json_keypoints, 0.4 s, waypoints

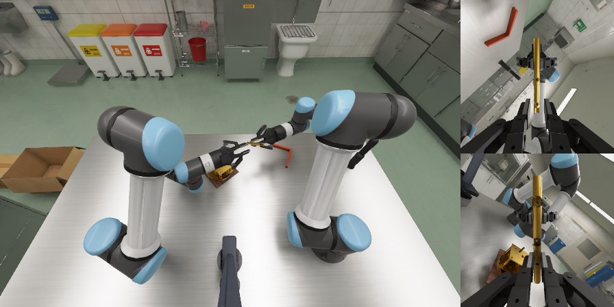R 470 -132 199, -42 91 0, 64 29 71, 11. L 395 -66 240, 41 -91 1, 64 30 71, 22. Camera -86 -1 856, 60 -1 -80, -2 -100 0
{"right": {"points": [520.2, -241.1, 198.5, 460.2, -136.6, 187.5, 480.1, -127.5, 209.6]}, "left": {"points": [345.1, 43.6, 238.0, 408.3, -59.3, 254.6, 381.4, -72.0, 224.9]}}

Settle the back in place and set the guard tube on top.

{"right": {"points": [520.4, -241.5, 199.3, 463.9, -135.4, 192.3, 476.7, -129.5, 206.5]}, "left": {"points": [356.0, 18.5, 238.3, 419.1, -84.4, 254.8, 392.2, -97.1, 225.1]}}
